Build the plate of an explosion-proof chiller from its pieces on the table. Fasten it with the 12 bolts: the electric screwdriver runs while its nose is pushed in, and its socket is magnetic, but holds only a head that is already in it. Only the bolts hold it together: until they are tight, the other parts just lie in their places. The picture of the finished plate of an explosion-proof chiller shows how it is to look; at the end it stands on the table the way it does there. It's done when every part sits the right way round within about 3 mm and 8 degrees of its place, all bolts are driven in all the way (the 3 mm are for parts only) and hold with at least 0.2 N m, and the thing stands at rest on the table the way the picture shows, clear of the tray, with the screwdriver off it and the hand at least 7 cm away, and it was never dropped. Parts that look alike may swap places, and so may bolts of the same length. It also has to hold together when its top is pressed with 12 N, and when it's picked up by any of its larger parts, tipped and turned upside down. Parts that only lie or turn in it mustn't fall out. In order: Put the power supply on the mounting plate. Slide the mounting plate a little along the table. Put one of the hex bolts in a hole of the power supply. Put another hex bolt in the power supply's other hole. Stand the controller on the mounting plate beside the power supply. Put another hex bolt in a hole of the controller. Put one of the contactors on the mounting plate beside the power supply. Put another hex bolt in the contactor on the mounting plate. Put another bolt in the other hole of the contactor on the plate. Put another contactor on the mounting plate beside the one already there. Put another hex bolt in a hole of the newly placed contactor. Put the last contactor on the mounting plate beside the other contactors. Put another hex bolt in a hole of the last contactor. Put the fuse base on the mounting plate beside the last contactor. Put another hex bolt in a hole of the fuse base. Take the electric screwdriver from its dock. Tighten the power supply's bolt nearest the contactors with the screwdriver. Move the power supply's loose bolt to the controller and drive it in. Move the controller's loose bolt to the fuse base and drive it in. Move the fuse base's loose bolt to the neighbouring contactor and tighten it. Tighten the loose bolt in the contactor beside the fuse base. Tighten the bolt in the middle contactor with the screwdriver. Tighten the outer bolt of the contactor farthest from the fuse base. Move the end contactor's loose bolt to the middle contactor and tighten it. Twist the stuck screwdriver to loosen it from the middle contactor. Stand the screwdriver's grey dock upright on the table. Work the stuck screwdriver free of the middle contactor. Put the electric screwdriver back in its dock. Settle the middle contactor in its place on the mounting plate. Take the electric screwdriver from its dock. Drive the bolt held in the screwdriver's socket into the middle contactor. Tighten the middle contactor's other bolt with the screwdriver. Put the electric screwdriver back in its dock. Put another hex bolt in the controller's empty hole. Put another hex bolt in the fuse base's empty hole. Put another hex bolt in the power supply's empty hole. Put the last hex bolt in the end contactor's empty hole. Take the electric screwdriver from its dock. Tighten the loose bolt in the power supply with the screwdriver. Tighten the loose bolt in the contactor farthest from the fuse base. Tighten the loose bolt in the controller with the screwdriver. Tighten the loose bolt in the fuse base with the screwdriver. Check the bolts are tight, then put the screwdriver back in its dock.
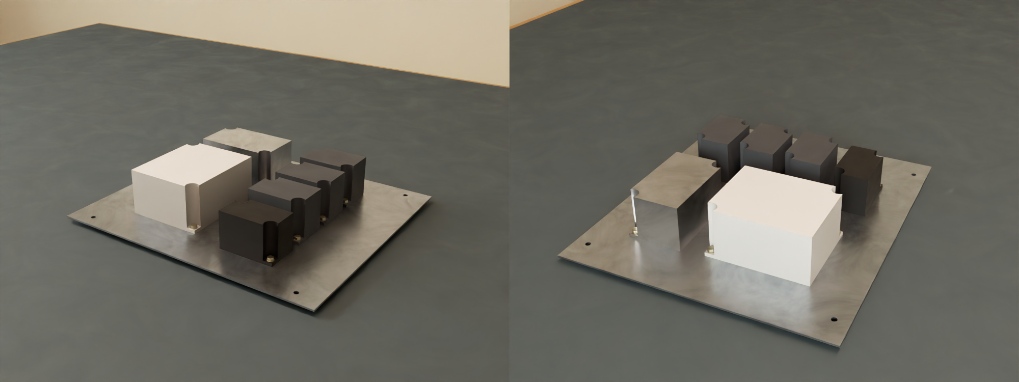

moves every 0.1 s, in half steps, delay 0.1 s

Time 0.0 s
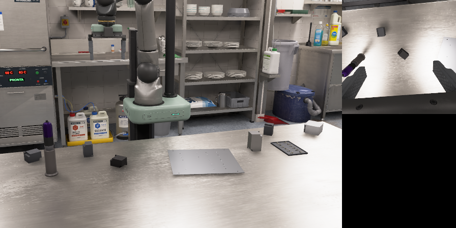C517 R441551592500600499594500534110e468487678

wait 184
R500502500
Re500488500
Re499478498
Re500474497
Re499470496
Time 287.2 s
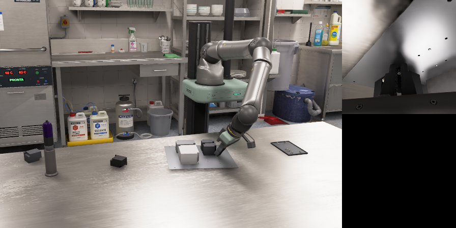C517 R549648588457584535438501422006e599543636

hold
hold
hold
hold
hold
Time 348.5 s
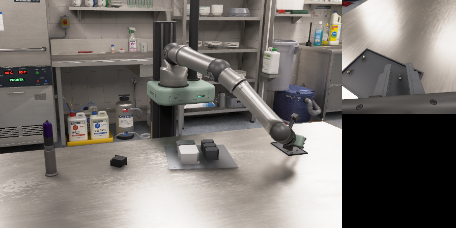C517 R643644605559549565575497434022e552566621

R500506500
R501512502
R500514500
R500514500500502500500
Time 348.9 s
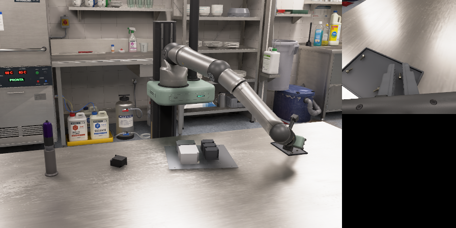C517 R643646605559549565575497434011e553567621

R500516500
R500514500
R500510500
R500506500
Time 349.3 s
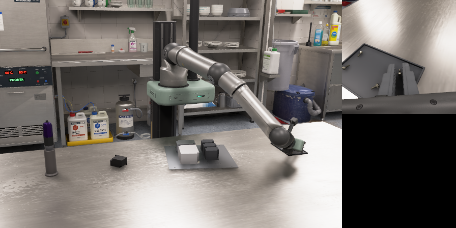C517 R643649606559549564574497433011e553570622

R500504500
hold
R500502500
R500502500500500500489
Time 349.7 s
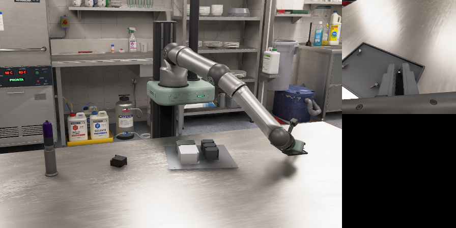C517 R643650605560548564574497433011e553571622

hold
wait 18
R500500500
R497494500
R493486498497504503500
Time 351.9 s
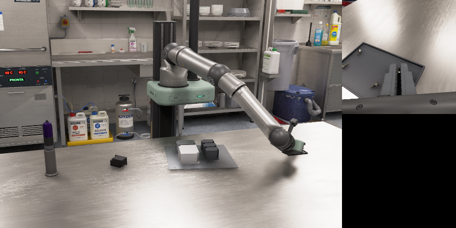C517 R643650605560548564574497433006e553571622

R484476490492510509500
R468476480486518517500
R447484469478530527500
R429490463473538533500
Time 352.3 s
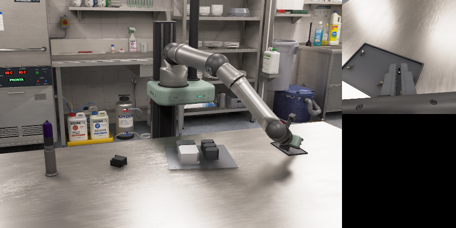C517 R639646603561556556569498428006e549557619

R418494459472542542500
R413496459476544546500
R411496457480544548500
R411494457483544548500
